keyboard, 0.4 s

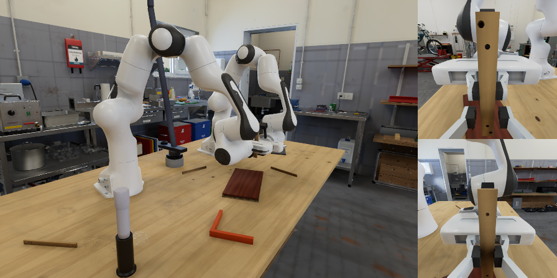R 222 275 1091, 59 0 81, 81 0 -59, 16. L 234 301 1106, -59 0 -80, -80 0 59, 29. Camera 464, 1 23 97, 100 -2 0

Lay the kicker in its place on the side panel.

R> x10 L> d3 w3 z2
